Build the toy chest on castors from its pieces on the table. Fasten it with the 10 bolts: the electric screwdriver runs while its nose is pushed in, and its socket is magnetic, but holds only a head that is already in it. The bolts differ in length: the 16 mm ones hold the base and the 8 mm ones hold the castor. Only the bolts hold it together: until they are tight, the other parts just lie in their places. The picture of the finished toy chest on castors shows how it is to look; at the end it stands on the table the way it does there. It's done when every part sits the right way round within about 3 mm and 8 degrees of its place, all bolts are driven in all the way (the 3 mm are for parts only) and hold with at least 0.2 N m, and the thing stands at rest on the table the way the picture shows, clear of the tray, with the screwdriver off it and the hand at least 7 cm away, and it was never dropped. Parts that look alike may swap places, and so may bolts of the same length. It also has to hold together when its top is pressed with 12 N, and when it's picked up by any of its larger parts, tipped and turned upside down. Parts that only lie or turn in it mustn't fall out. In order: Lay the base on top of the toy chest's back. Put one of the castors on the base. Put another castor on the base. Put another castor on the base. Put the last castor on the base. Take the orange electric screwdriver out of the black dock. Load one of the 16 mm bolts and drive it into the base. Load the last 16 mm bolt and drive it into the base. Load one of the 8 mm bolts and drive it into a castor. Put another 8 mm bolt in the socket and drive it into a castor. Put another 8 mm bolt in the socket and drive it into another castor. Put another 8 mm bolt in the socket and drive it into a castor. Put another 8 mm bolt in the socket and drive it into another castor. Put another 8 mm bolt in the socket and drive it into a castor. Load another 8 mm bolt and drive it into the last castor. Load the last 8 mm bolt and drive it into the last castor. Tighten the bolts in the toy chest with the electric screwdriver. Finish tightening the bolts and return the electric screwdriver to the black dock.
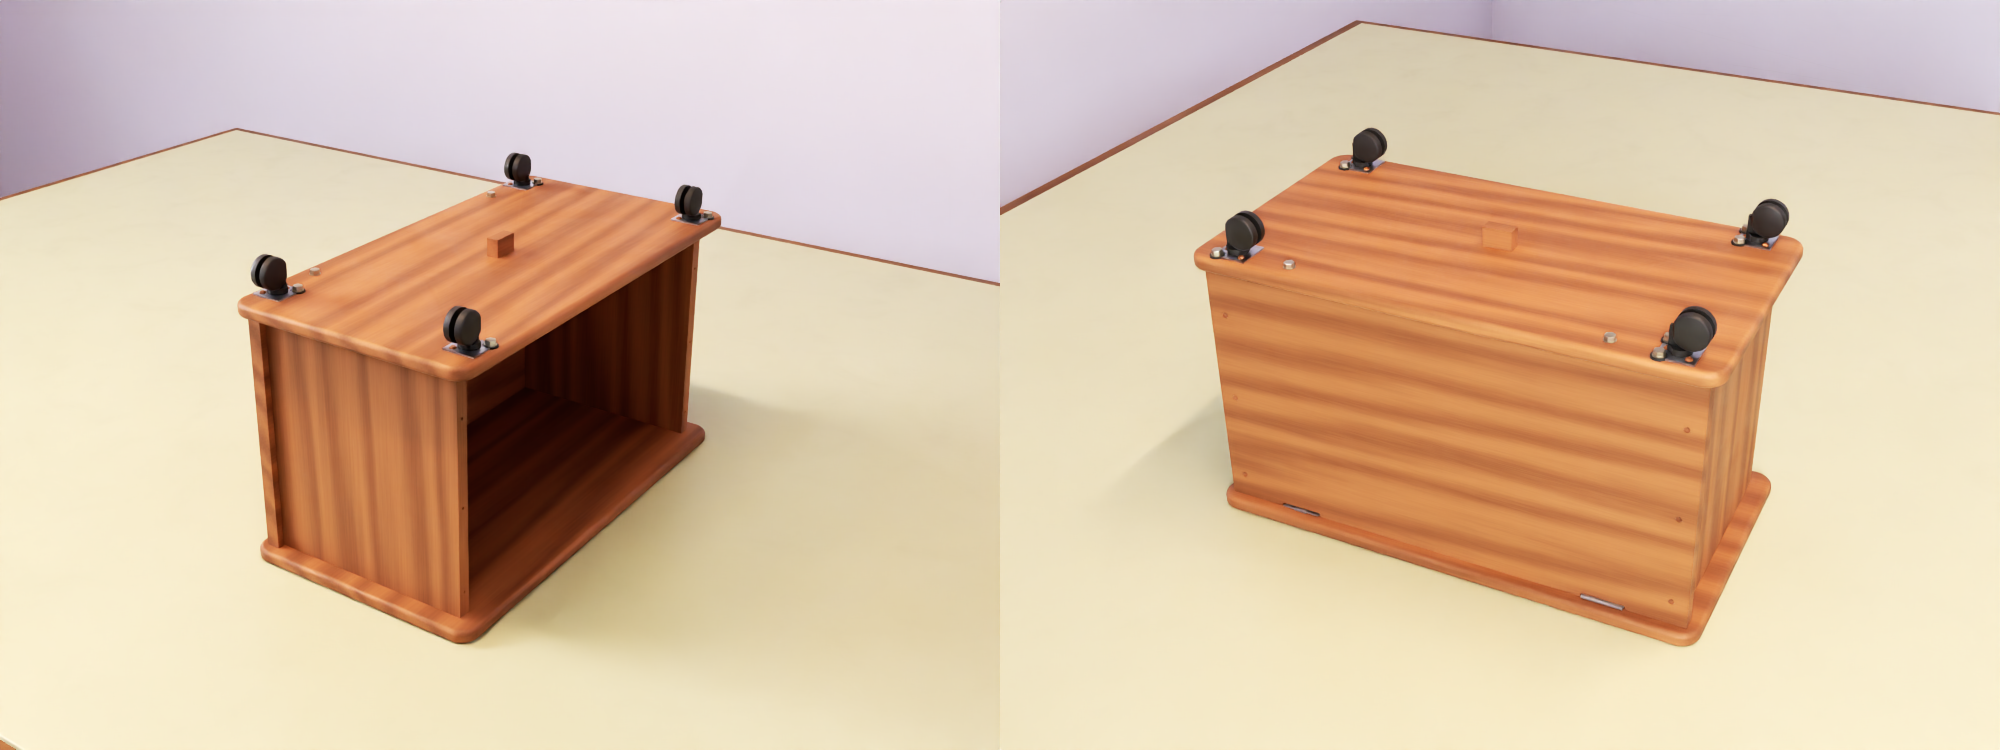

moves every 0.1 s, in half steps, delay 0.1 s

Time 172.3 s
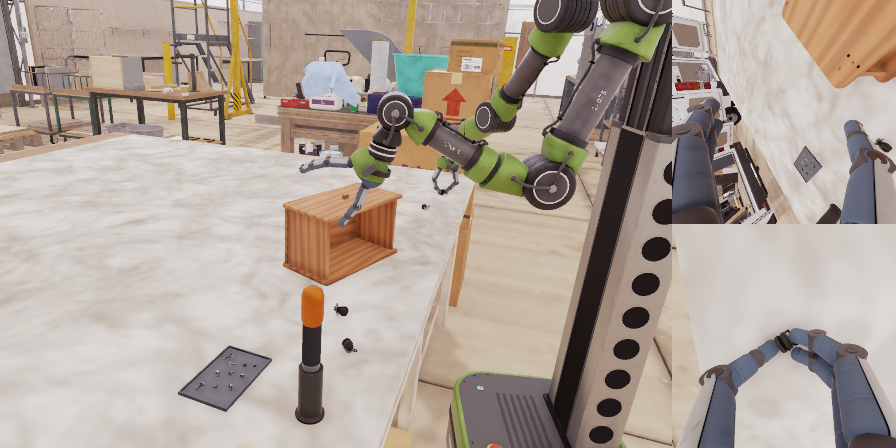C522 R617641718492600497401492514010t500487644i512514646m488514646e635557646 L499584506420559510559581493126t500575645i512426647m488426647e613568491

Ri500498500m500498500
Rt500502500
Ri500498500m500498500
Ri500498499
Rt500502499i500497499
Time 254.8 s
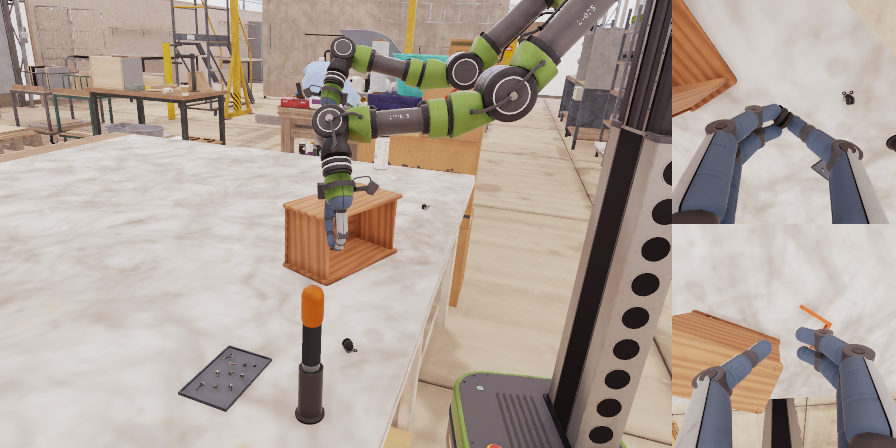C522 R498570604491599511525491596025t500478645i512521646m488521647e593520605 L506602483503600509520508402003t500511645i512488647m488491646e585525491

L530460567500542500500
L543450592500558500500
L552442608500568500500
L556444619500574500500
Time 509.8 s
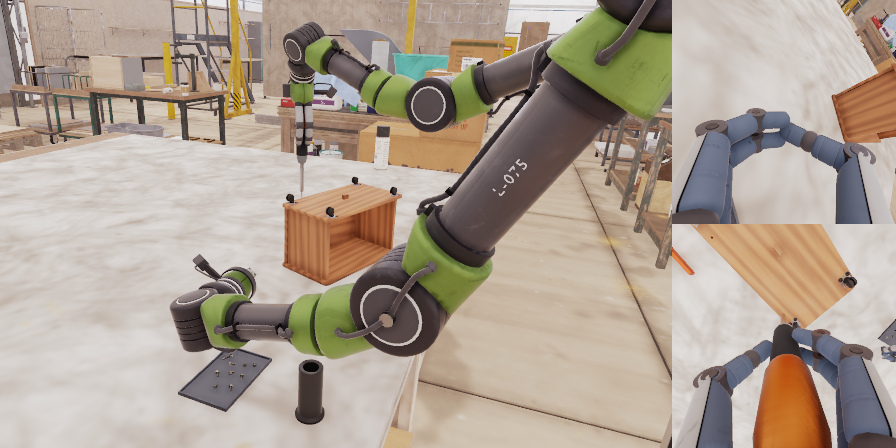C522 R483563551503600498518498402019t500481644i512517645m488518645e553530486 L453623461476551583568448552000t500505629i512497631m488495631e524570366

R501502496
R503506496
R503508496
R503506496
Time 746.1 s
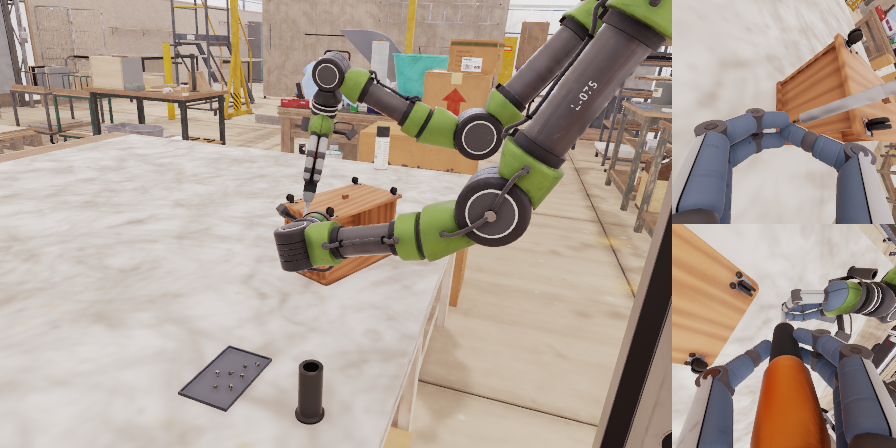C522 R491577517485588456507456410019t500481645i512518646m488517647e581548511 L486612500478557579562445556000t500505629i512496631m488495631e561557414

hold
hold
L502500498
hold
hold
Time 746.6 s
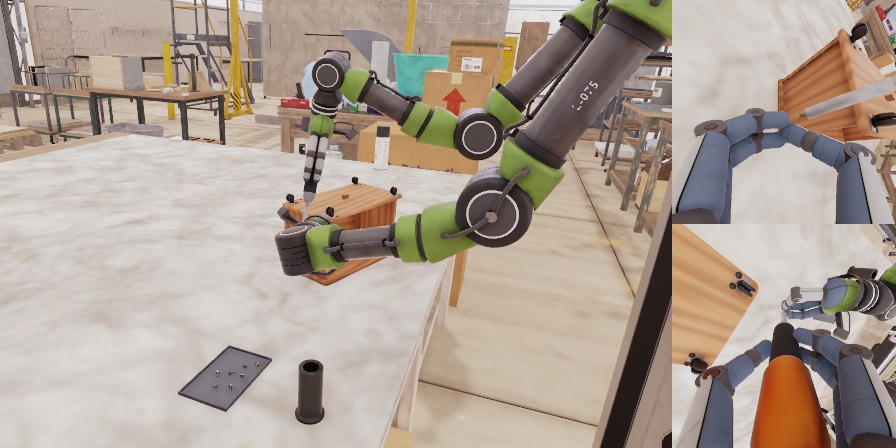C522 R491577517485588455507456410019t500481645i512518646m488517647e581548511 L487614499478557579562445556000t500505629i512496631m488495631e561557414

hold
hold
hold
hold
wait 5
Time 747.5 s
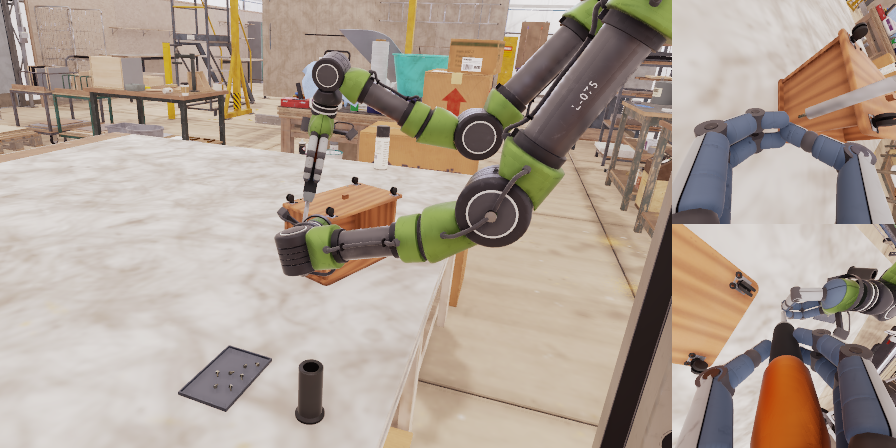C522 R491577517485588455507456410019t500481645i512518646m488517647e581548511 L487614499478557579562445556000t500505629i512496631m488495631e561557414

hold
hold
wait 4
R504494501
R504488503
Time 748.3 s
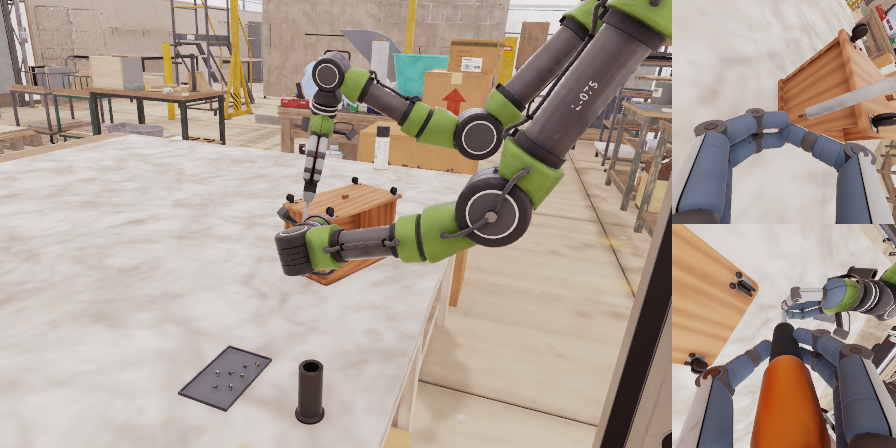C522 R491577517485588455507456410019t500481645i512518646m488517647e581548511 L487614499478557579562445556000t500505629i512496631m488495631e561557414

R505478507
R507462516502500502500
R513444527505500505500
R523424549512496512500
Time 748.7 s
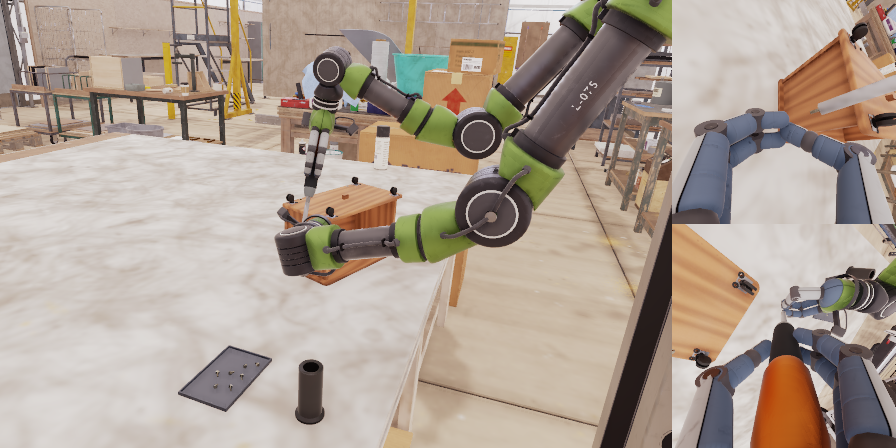C522 R491573518485588456507457410019t500481645i512518646m488517647e580548512 L487614499478557579562445556000t500505629i512496631m488495631e561557414

R530408567519492518500
R537402585525490519500
R539404593527492518500
R540414597528492514500
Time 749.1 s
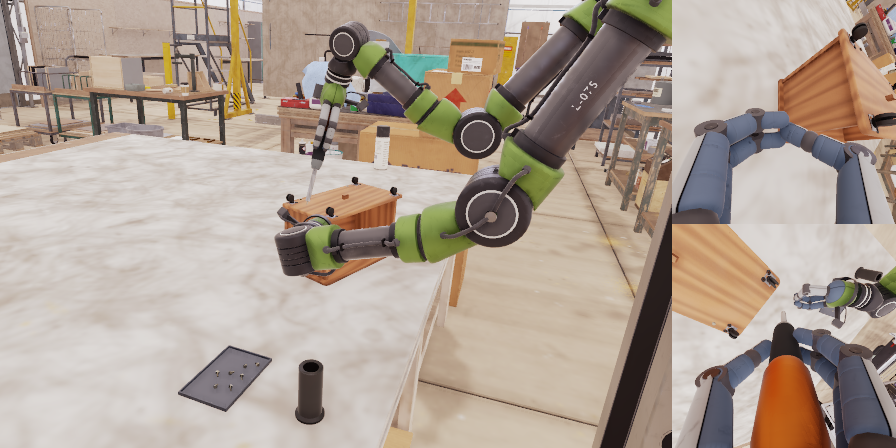C522 R496559530478591465514468406019t500481645i512518646m488517647e582548515 L487614499478557579562445556000t500505629i512496631m488495631e561557414

R540426599529494508500
R537434603528494501500
R539442605525496495500
R543454612523498488500
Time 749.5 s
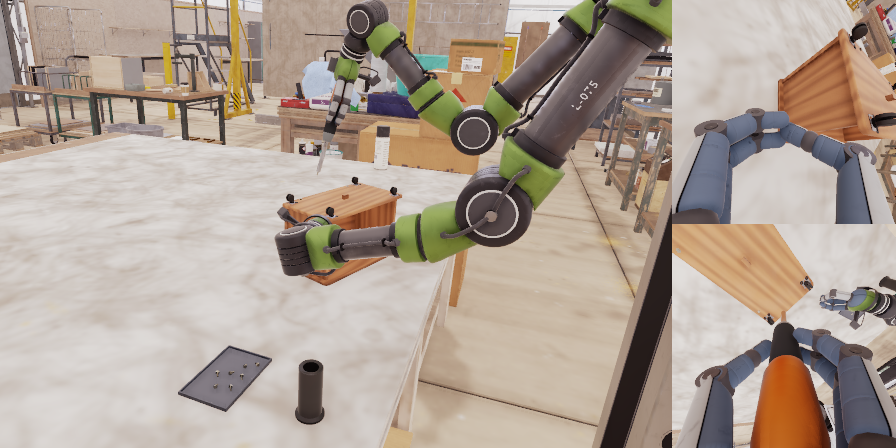C522 R502547548475595480519484403019t500481645i512518646m488517647e582547520 L487614499478557579562445556000t500505629i512496631m488495631e561557414

R548468617520500483500
R549484624514502478500
R547498623509502475500
R546514621509502475500
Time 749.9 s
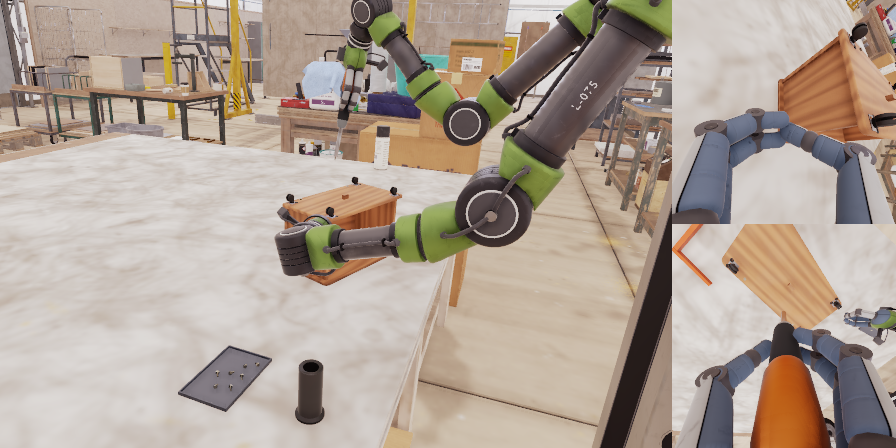C522 R510542568485598490518492402019t500481645i512518646m488517646e580544527 L487614499478557579562445556000t500505629i512496631m488495631e561557414

R545530615510500480500
R542548608513498484500
R537560593514496491500
R527562562
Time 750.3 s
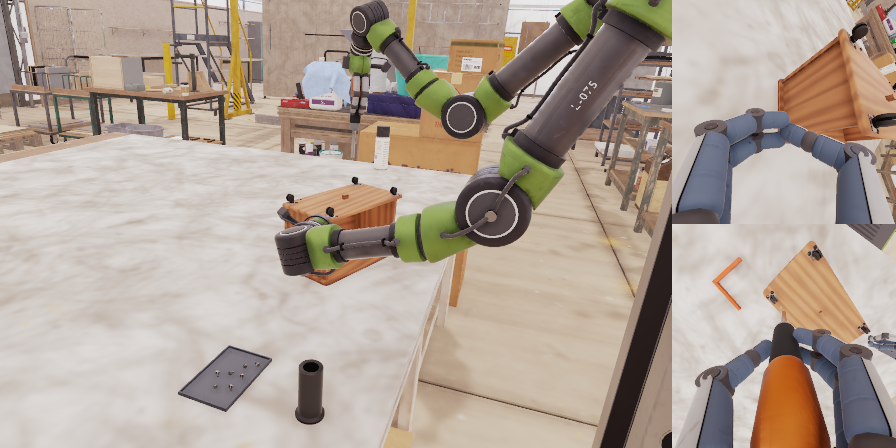C522 R518548588497600495518495402019t500481645i512518646m488517646e581542535 L487614499478557579562445556000t500505629i512496631m488495631e561557414

R517556530
R507538507
R502524498
hold
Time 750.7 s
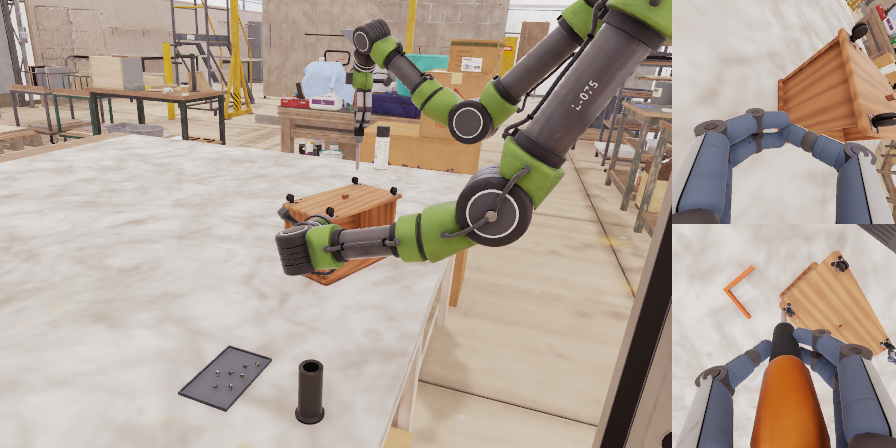C522 R521558595499600498519498402019t500481645i512518646m488517646e586545536 L487614499478557579562445556000t500505629i512496631m488495631e561557414

R501500496502500500500
hold
R501496496
hold
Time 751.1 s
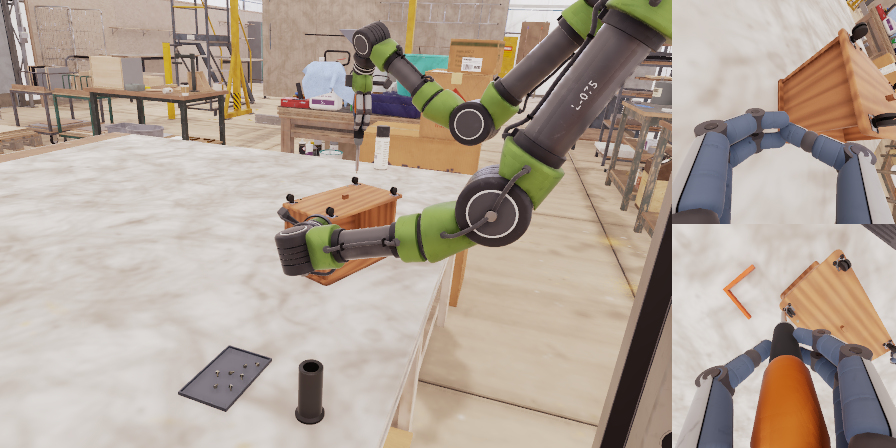C522 R520559595499600498519499402019t500481645i512518646m488517646e587545535 L487614499478557579562445556000t500505629i512496631m488495631e561557414

hold
L502498498
hold
hold
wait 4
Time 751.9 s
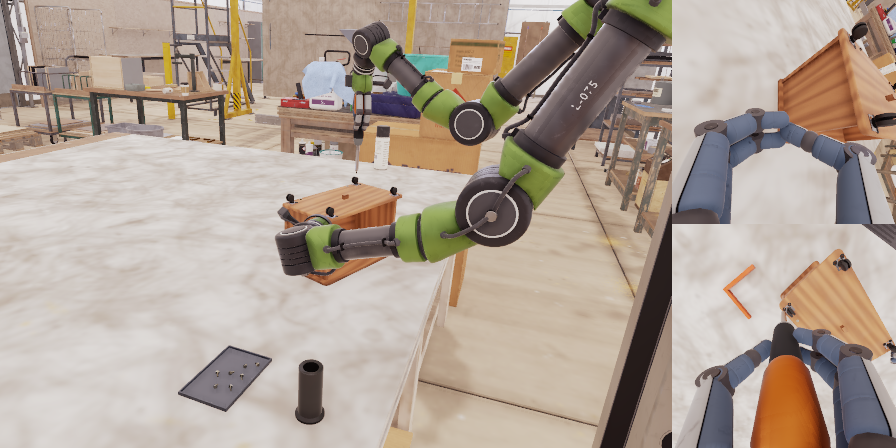C522 R520559595499600499519499402019t500481645i512518646m488517646e586545535 L487614499478557579562445556000t500505629i512496631m488495631e561557414

hold
hold
hold
hold
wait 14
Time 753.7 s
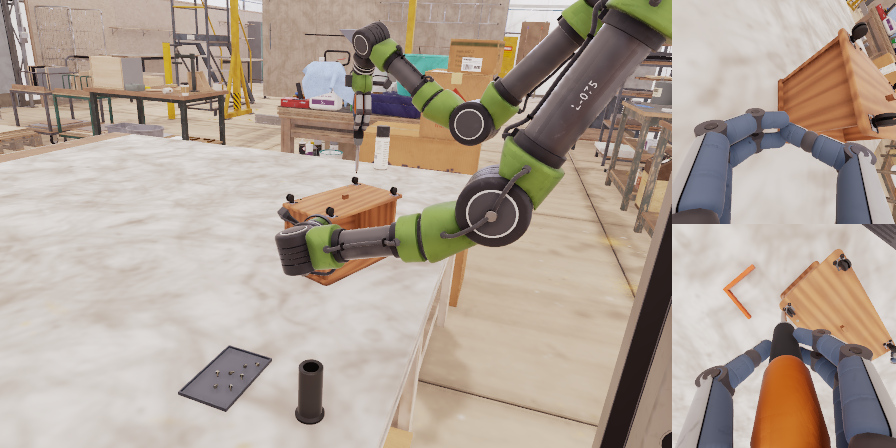C522 R520559595499600499519499402019t500481645i512518646m488517646e586545535 L487614499478557579562445556000t500505629i512496631m488495631e561557414

hold
hold
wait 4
R502500498
R500508498
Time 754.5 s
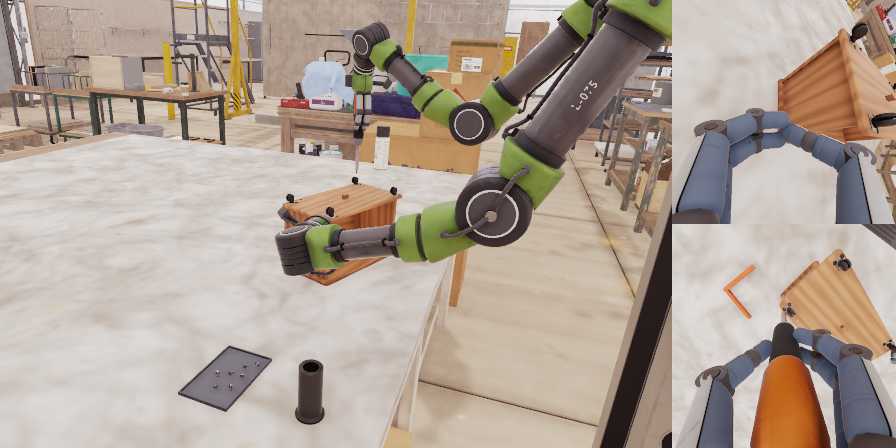C522 R520559595499600499519499402019t500481645i512518646m488517646e586545535 L487614499478557579562445556000t500505629i512496631m488495631e561557414

R500516498
R501520496
R501520494
R501518494
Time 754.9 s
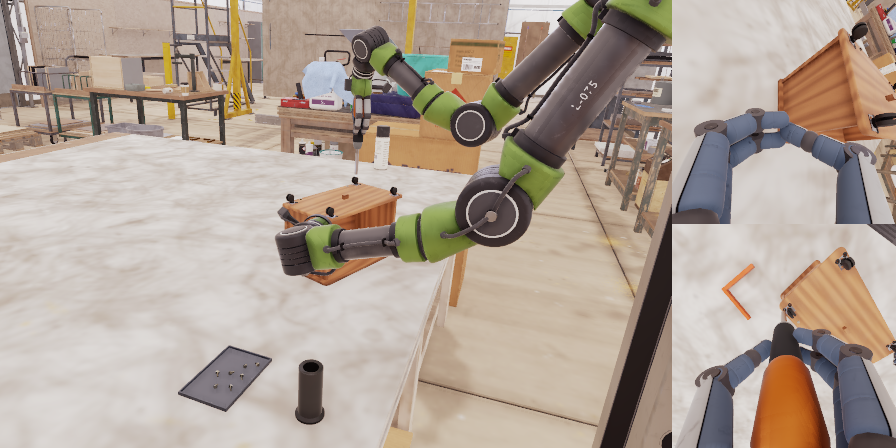C522 R520562595499600498519499402019t500481645i512518646m488517646e587546535 L487614499478557579562445556000t500505629i512496631m488495631e561557414

R501512494
hold
hold
hold
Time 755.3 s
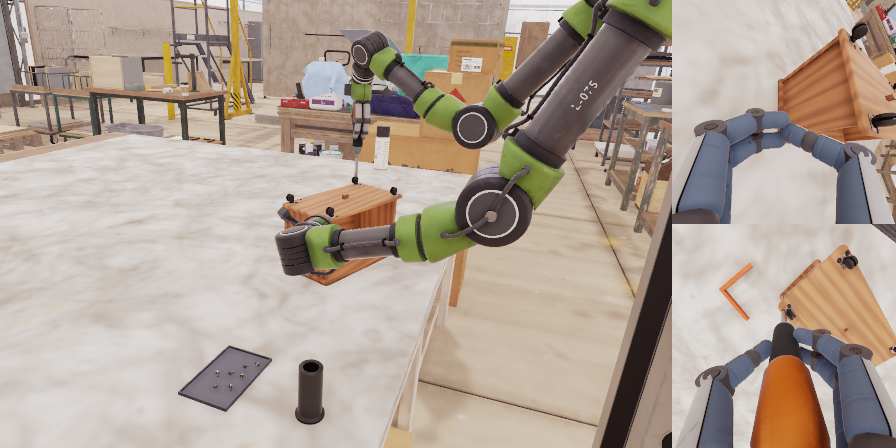C522 R520565594499600499519499402019t500481645i512518646m488517646e588547534 L487614499478557579562445556000t500505629i512496631m488495631e561557414

hold
hold
hold
hold
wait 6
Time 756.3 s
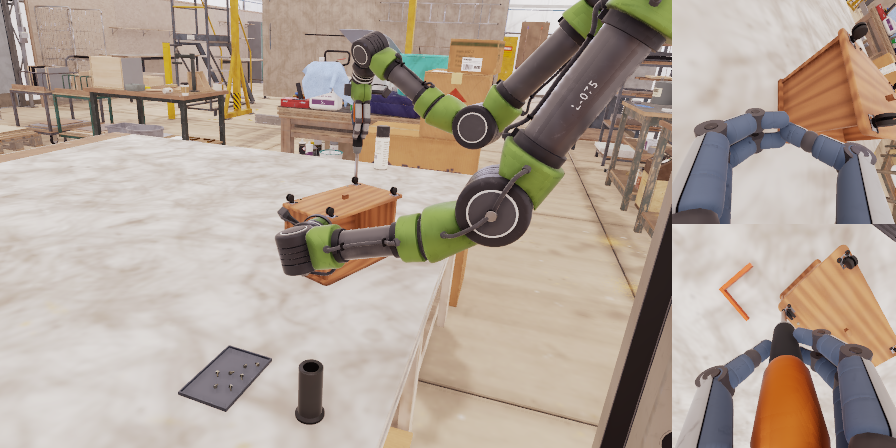C522 R520565594499600499519499402019t500481645i512518646m488517646e588547534 L487614499478557579562445556000t500505629i512496631m488495631e561557414

hold
hold
hold
hold
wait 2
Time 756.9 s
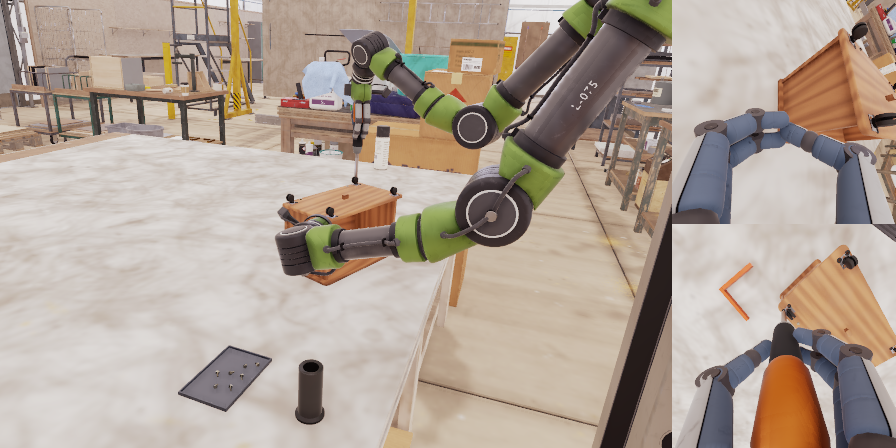C522 R520565594499600499519499402019t500481645i512518646m488517646e588547534 L487614499478557579562445556000t500505629i512496631m488495631e561557414

hold
hold
hold
hold
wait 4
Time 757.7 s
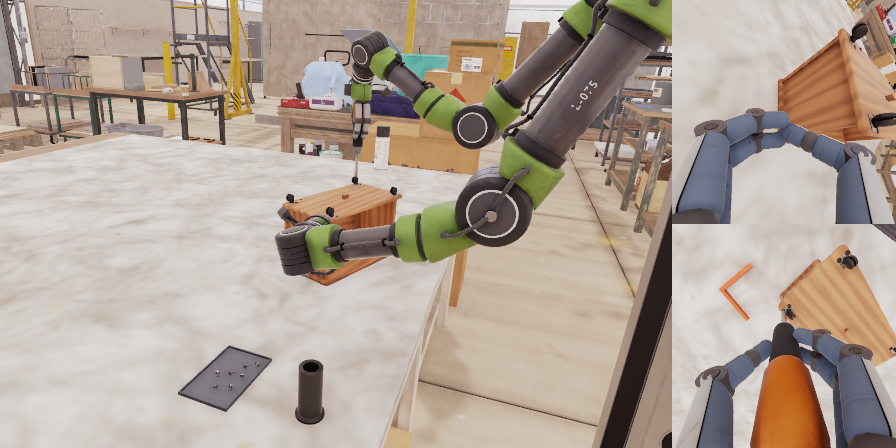C522 R520565594499600499519499402019t500481645i512518646m488517646e588547534 L487614499478557579562445556000t500505629i512496631m488495631e561557414

hold
hold
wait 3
R503498496
R503502496
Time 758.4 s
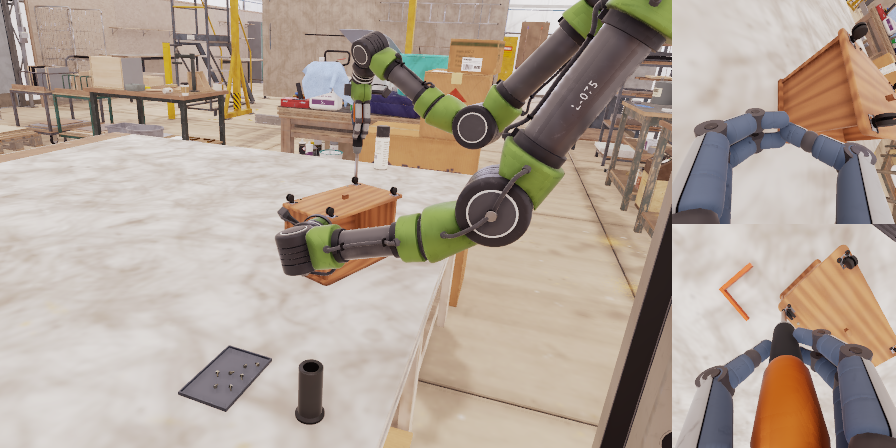C522 R520565594499600499519499402019t500481645i512518646m488517646e588547534 L487614499478557579562445556000t500505629i512496631m488495631e561557414

hold
R502504498
R502504498
R502506498
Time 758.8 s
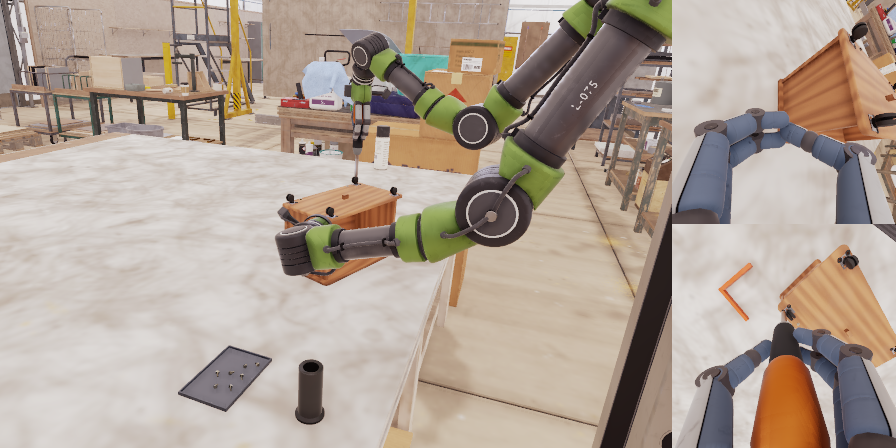C522 R520566594499600499519499402019t500481645i512518646m488517646e588547534 L487614499478557579562445556000t500505629i512496631m488495631e561557414

R502504498
hold
hold
hold
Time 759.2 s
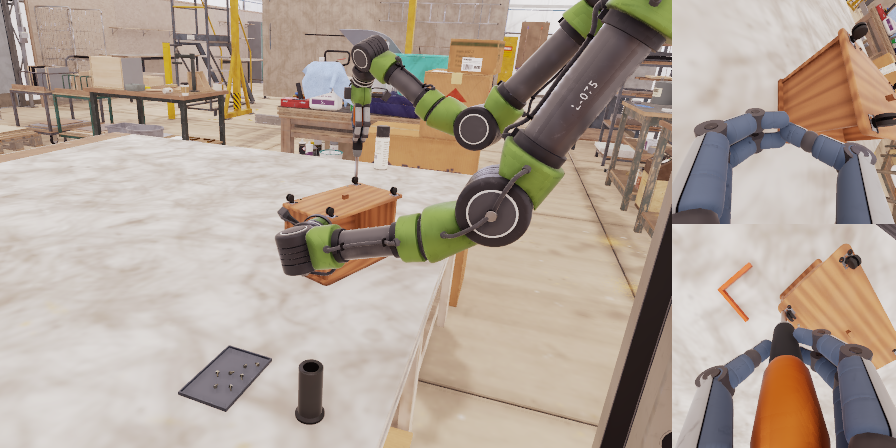C522 R520567594499600499519499402019t500481645i512518646m488517646e589548533 L487614499478557579562445556000t500505629i512496631m488495631e561557414

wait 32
R503498496
R503506496
R503514496
R502520498
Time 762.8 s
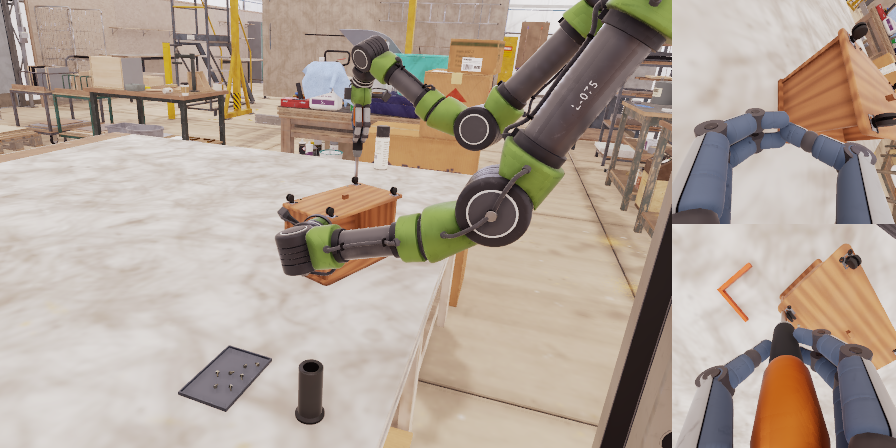C522 R520567594499600499519499402019t500481645i512518646m488517646e589548533 L487614499478557579562445556000t500505629i512496631m488495631e561557414

R500524498
R500524498
R502524498m500483493
R502528498t500522490i500485494
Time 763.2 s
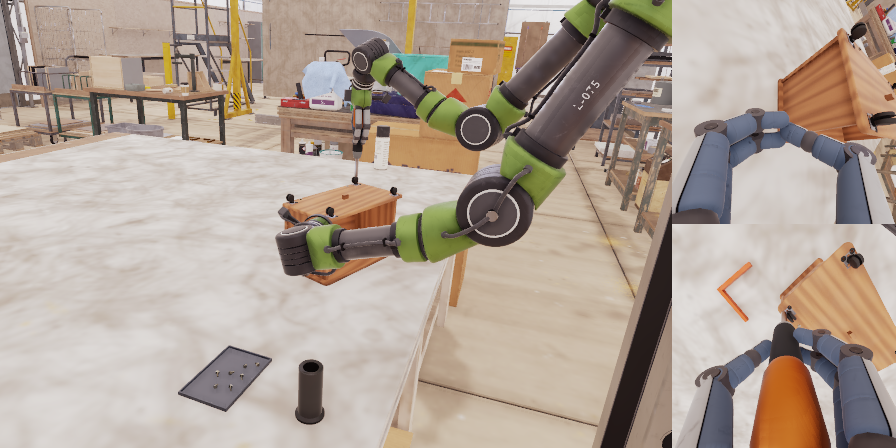C522 R520568594498600499519499402019t500481645i512518646m488517646e589548533 L487613499478557579562445556000t500505629i512496631m488495631e561557414

Rm500484494
hold
Ri500484495
hold
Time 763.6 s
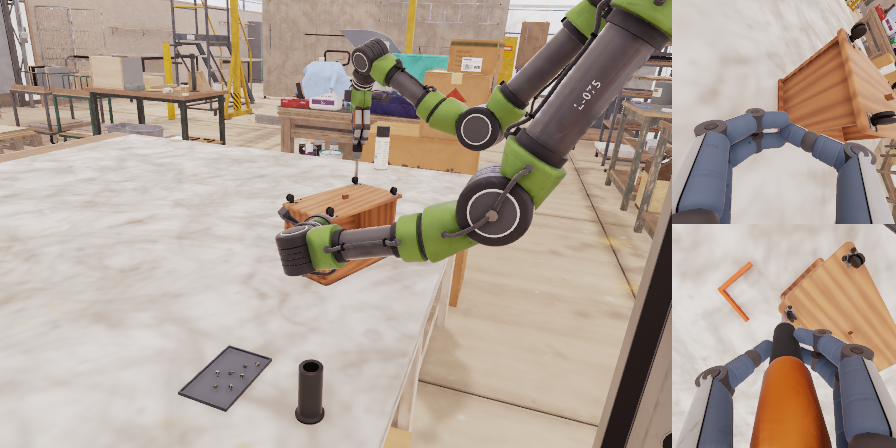C522 R520569594498600500519500402019t500482645i512518645m488517646e589548533 L487613499478557579562445556000t500505629i512496631m488495631e561557414

hold
hold
hold
hold
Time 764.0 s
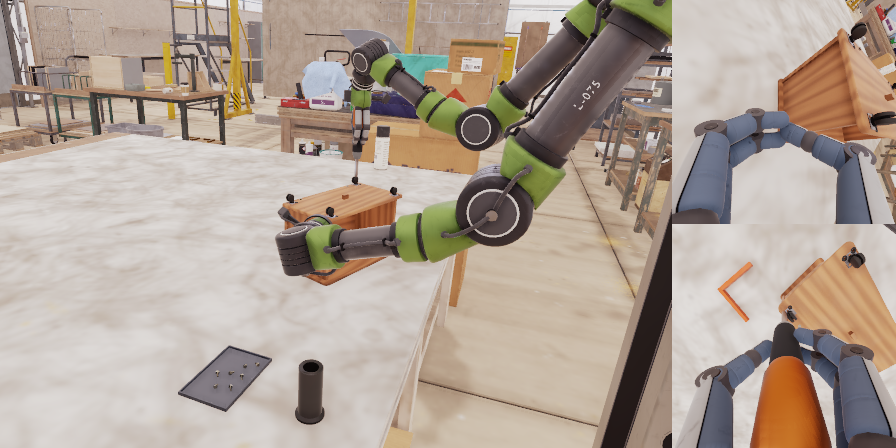C522 R520569594498600500519500402019t500482645i512519646m488517646e589548533 L487613499478557579562445556000t500505629i512496631m488495631e561557414

hold
hold
R502526498
hold
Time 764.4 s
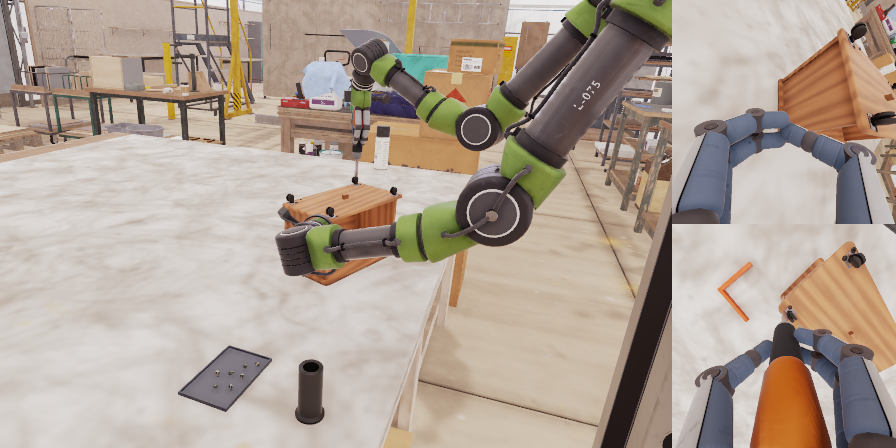C522 R520569594498600500519500402019t500482645i512519646m488517646e589548533 L487613499478557579562445556000t500505629i512496631m488495631e561557414

R504526499
hold
hold
hold
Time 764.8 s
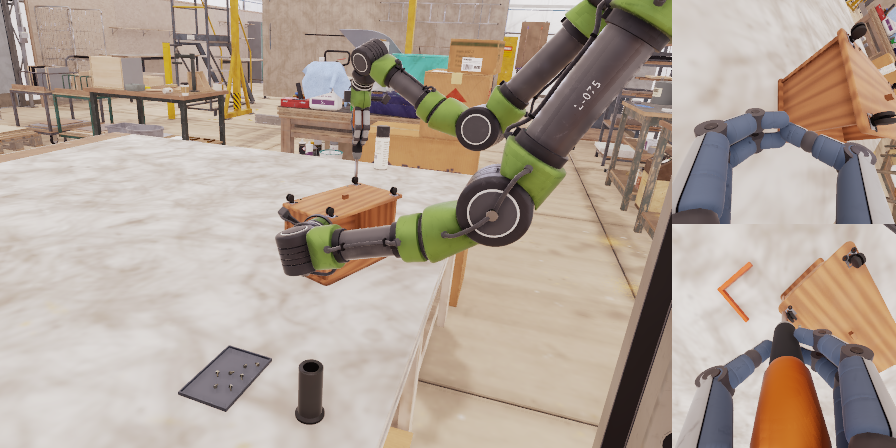C522 R520569594499600500519500402019t500482645i512519646m488517646e589548533 L487613499478557579562445556000t500505629i512496631m488495631e561557414

R503526496
hold
hold
R504526499
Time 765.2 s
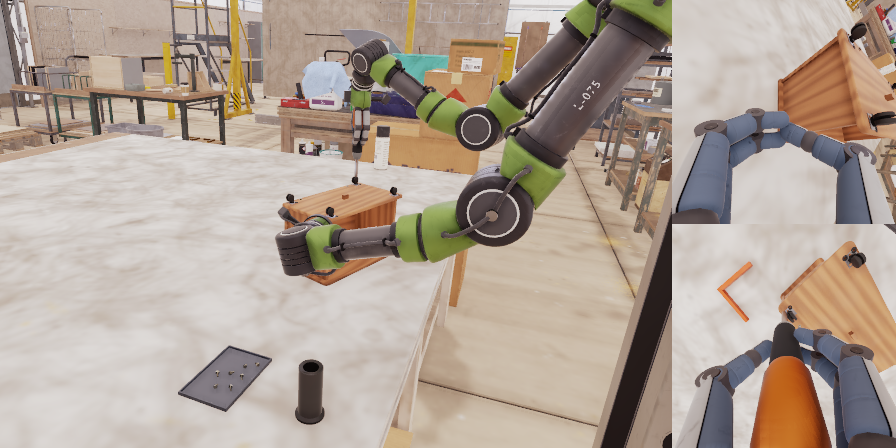C522 R520569594498600500519500402019t500482645i512519646m488517646e589548533 L487613499478557579562445556000t500505629i512496631m488495631e561557414

hold
R504528499
hold
hold
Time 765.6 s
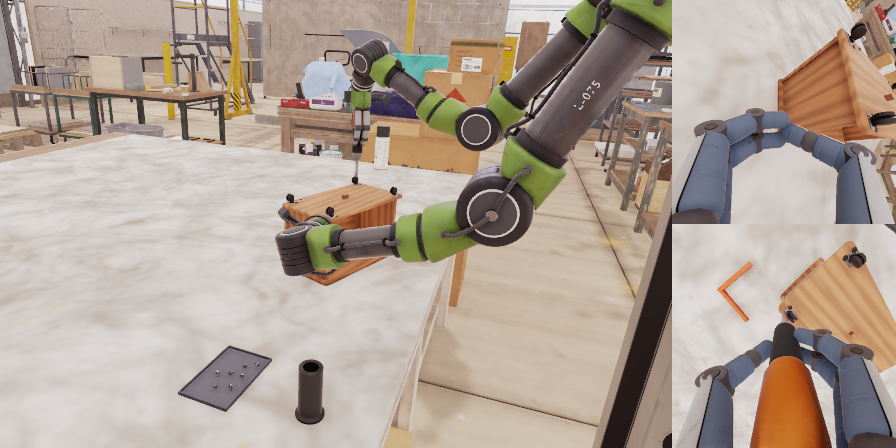C522 R520569594498600500519500402019t500482645i512519646m488517646e589548533 L487613499478557579562445556000t500505629i512496631m488495631e561557414

R503526496
hold
hold
hold
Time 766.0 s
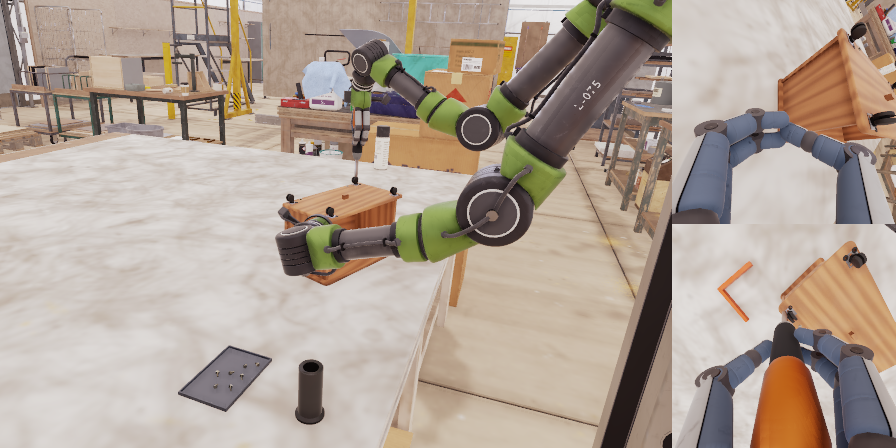C522 R520569594498600500519500402019t500482645i512519646m488517646e589548533 L487613499478557579562445556000t500505629i512496631m488495631e561557414

hold
hold
R504526499
hold
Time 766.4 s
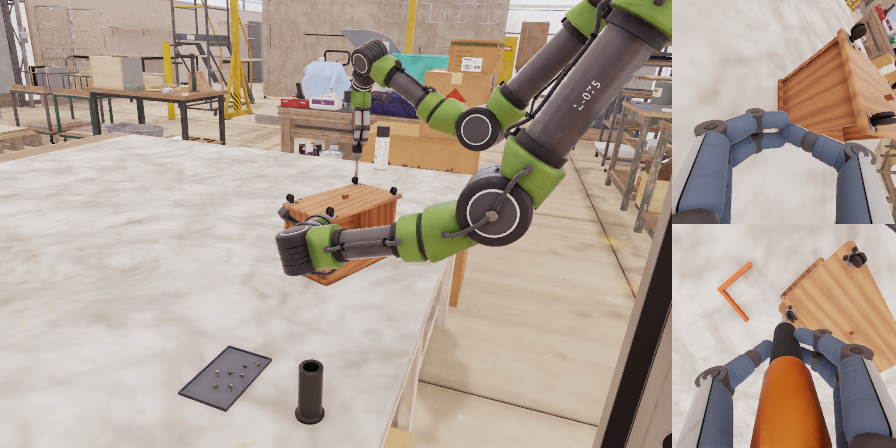C522 R520569594498600500519500402019t500482645i512519646m488517646e589548533 L487613499478557579562445556000t500505629i512496631m488495631e561557414

hold
R503508496
R503460494
R499422494
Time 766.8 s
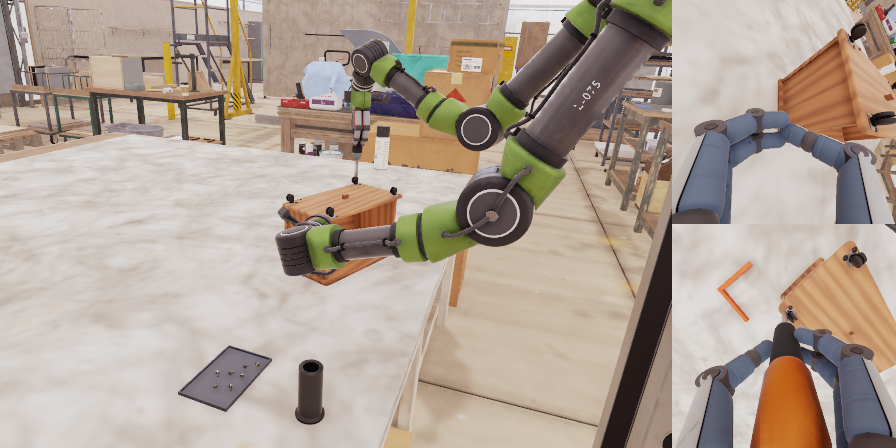C522 R520569594498600499519500402019t500482645i512519646m488517646e589548533 L487613499478557579562445556000t500505629i512496631m488495631e561557414

R497410495
R496426497m500483493
R499458496
hold
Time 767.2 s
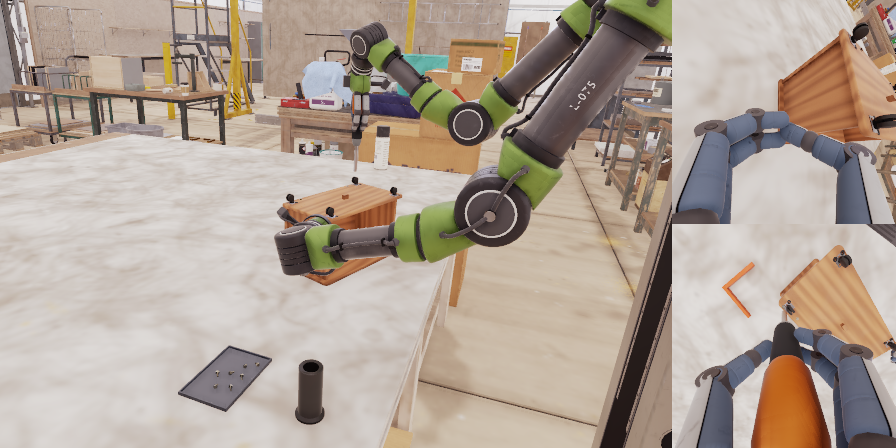C522 R519558594499600499519499402019t500482645i512519646m488517647e586545535 L486614500478557579562445557000t500505629i512496631m488495631e561557414

hold
hold
hold
R502496498
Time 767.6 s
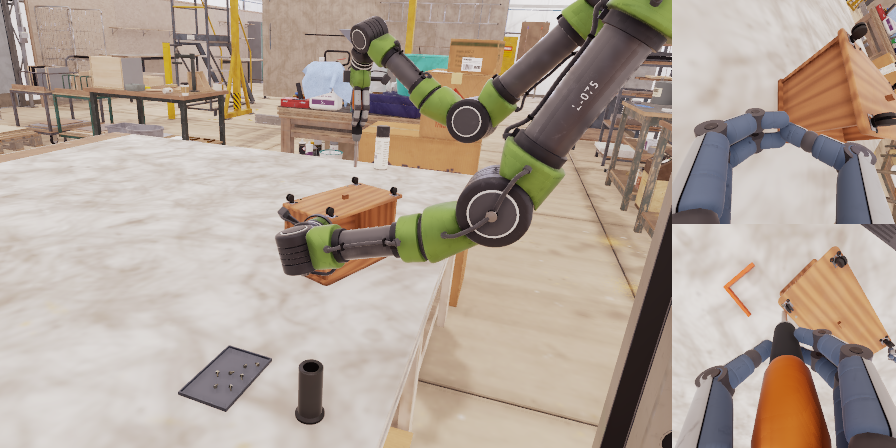C522 R519556594499600499519499402019t500482645i512519646m488517647e585544536 L487614499478557579562445556000t500505629i512496631m488495631e561557414

hold
hold
hold
hold
hold
